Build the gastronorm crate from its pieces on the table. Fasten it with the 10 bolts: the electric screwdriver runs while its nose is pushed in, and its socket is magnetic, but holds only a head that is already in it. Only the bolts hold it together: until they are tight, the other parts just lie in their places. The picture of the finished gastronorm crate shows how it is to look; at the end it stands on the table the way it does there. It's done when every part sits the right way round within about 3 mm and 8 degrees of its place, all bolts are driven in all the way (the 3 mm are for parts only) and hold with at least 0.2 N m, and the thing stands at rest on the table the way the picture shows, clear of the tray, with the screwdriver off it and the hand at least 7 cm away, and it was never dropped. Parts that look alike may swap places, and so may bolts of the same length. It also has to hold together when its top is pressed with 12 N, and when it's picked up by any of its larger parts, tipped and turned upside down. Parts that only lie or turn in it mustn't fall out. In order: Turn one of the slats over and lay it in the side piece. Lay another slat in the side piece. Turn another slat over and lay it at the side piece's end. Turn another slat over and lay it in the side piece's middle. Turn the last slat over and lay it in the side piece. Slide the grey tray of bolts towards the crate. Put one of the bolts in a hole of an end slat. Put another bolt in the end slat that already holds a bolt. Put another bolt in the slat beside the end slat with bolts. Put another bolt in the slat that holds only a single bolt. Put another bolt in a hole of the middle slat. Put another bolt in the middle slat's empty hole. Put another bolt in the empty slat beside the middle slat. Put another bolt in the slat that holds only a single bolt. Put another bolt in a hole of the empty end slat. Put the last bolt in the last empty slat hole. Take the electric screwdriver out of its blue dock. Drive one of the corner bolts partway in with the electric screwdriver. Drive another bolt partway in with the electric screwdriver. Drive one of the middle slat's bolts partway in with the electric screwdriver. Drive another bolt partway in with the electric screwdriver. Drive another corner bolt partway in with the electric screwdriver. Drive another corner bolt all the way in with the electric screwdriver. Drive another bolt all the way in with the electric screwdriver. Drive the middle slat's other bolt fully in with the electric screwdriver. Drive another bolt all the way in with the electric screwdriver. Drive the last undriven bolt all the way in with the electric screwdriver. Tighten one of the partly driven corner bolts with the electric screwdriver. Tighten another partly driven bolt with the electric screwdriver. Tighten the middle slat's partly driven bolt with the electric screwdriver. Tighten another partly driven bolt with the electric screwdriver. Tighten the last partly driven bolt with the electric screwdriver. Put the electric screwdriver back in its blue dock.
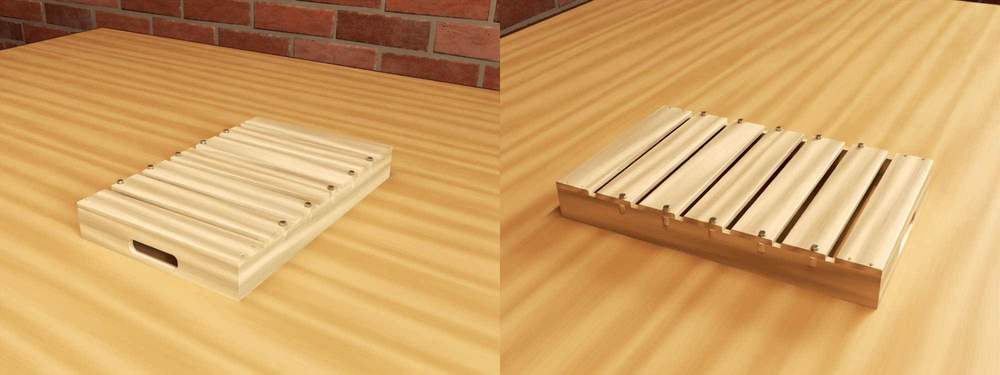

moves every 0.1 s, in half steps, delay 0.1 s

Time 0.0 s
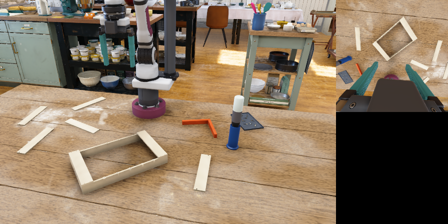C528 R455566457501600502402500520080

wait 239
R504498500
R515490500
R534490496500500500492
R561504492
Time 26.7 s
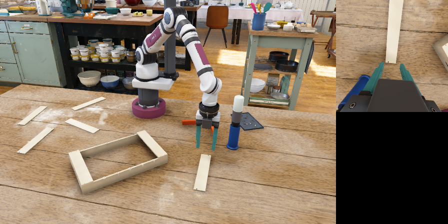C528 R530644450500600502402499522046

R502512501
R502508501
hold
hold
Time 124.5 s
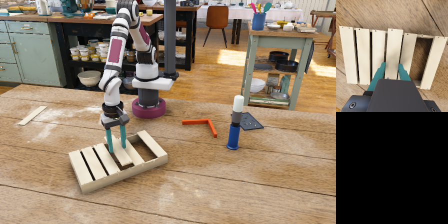C528 R453640437501600500585499553036

R499516497
R500510500500502500500
hold
R500502500
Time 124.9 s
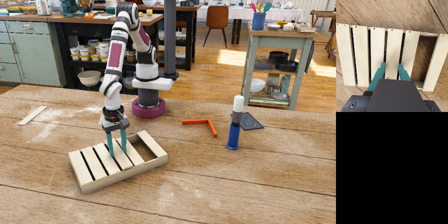C528 R453643436501600499585499552036

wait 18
R499502502
hold
R499504502500500500514
R500502500500500500507
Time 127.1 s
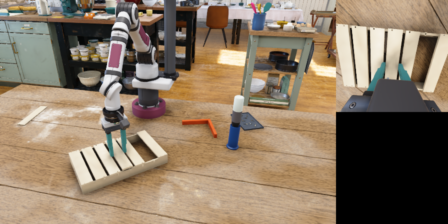C528 R453644436501600499585499552036

hold
hold
hold
hold
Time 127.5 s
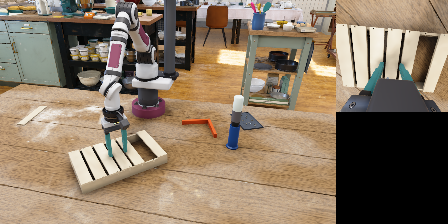C528 R453644436501600499585499552043

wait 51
R499496502
R497484503
R486472514500502500504
R460470536500510500500
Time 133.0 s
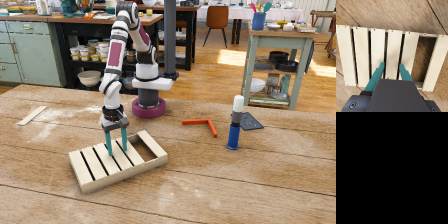C528 R452642437501600499585500552043

R437474557500516500500
R424480569500516500500
R419486575502514501500
R418490577502514501500
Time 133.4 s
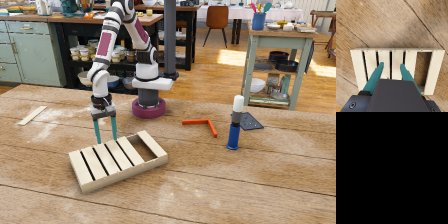C528 R439637448502600498590500544047

R419494575502514501500
R419496575504512501500
R418498577504512501503
R420500578504512501500
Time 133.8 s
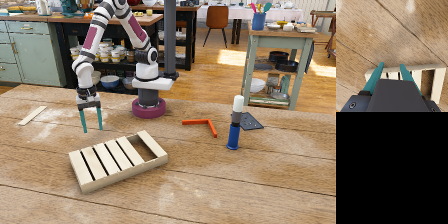C528 R423635463502600498594499535047

R422502579503512503500
R419502580503512503497
R419502580502512501500
R421504581502512501500
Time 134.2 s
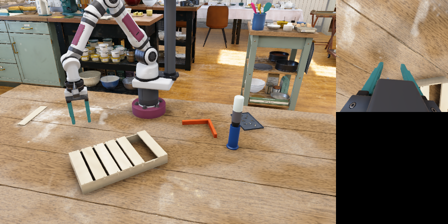C528 R406635479502600498596499527047

R423504581503512503500
R418506582503512503500
R415508580504512501500
R415510580504512501500
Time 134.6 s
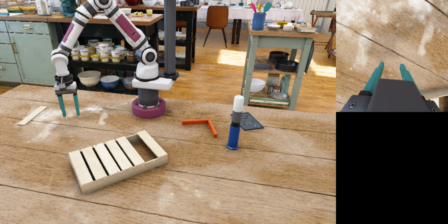C528 R390636496502600497598499518046

R415510578503510503500
R415510578501510503500
R414508576501512503500
R416508577503512503500
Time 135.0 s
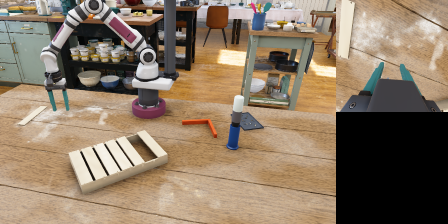C528 R372638511502600497599498511046

R418510577504512501500
R418514577502512501500
R418516577501514503500
R419518575501514503500
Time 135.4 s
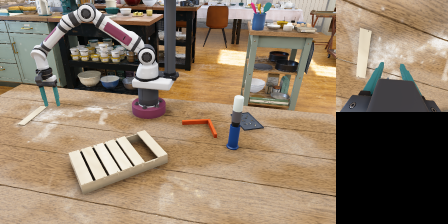C528 R356640527502600497600498502046

R419520575503514503500
R421528574503514503500
R431534567501514503500
R448538550501512503500
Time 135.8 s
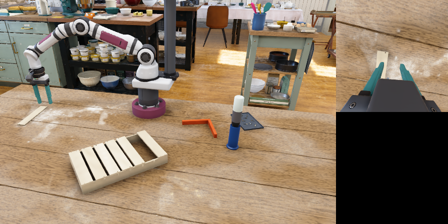C528 R339645542502600498600498492046

R464536531
R481532516
R491526505
R496518499
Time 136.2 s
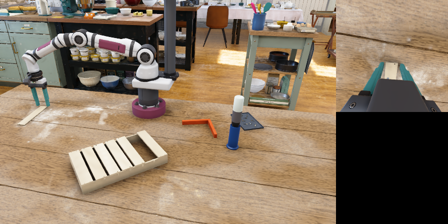C528 R333652547501600498599498488046

R499512497
R498506499
hold
hold
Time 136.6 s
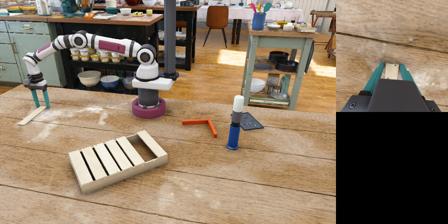C528 R333654547501600498599499488046

R500500500
hold
hold
R500500500500502500500
hold
R500500500500500500500
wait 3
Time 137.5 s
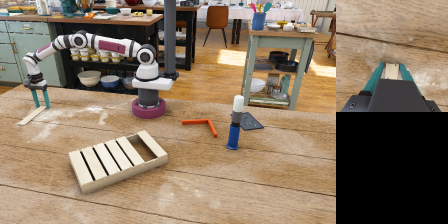C528 R333654547501600498599499487046

hold
hold
hold
hold
R500500500500500500488
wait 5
R500490500500500500496
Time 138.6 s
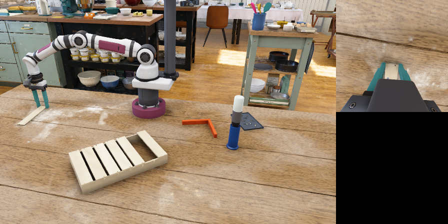C528 R333654547501600498599499487037

R500474500
R505452498506498500500
R515428495520496504500
R528412494532492506500
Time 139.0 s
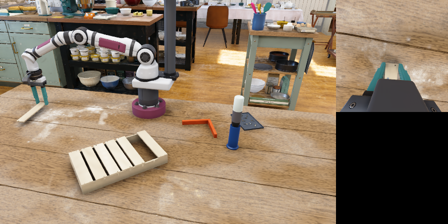C528 R334647547500600502599501488037

R540408490542488508500
R552412484548486508500
R559418480553486508500
R566426479555486509500
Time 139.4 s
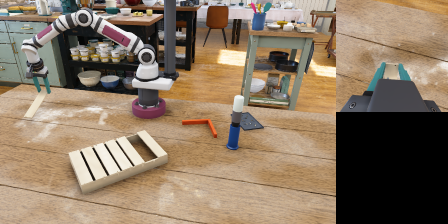C528 R342630545491595531599510499037

R570432476557486509500
R575440474558486510500
R576446472558488510500
R577452472560488511500
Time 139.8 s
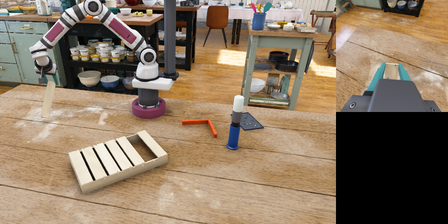C528 R357617542479575563598515515037

R578456471559486513500
R578462471561484513500
R579466469561486513500
R578472471564486512500
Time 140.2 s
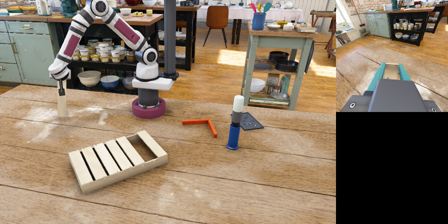C528 R373609538465540585594514532037

R577480472564486512500
R572490477563484514500
R563500482561486513500
R548514487549488511500
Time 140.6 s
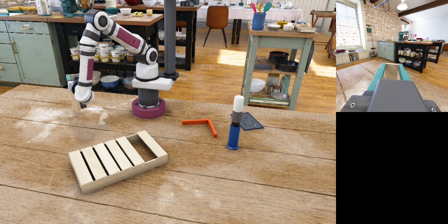C528 R387604534452497588588504548037

R532526491531492508500
R520528487516496504500
R520522471
R530518452497502497500
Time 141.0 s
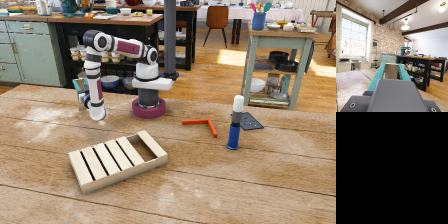C528 R393608532449477583585498552037

R543520433488502493500
R549526425474500483500
R548530422460500476500
R543534429448500469500
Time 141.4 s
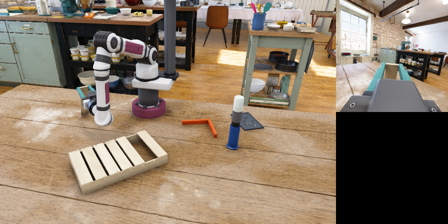C528 R402613518448491585585497552037

R538538437443500465500
R535542445440500461500
R530542452440502461500
R528544457440502461500
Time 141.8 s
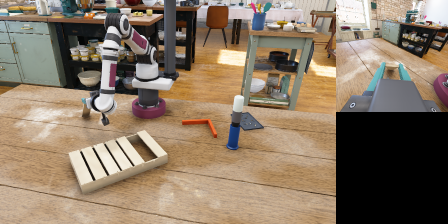C528 R411622504451536579584497553037

R524546460440500461500
R520546465439500463500
R518548471439500463500
R517550474442500462500
